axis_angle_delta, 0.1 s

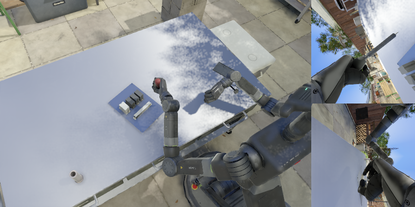R 464 -10 88, 43 60 -67, -64 73 24, 5, tips 17 33 107, 18 62 108, 7 43 73, -10 40 65, -22 39 59. L 650 273 205, 83 47 -29, -50 87 -3, 0, tips 35 -63 103, 20 -36 70, 5 -35 70, -9 -31 65, -22 -30 63. Base. Camera 28 654 1244, 41 -28 -87, -50 -86 4

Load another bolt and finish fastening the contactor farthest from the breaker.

right position: 1.3 -4.6 0.3; rotation: 0.07 0.58 -0.81 14.7; gripper: 0.5; thumb: 0.0 0.0 0.0; index: 0.0 0.0 0.0; middle: 0.0 0.0 0.2; ring: 0.0 0.0 0.1; little: 0.0 0.0 0.0
left position: 4.3 3.5 0.9; rotation: 0.47 0.14 0.87 9.2; thumb: -0.1 -0.3 -0.1; index: 0.0 -0.8 -1.3; middle: 0.0 -1.0 -1.3; ring: -0.1 -1.1 -0.9; little: 0.0 -1.1 -1.6
base: 0.0 0.0 0.0
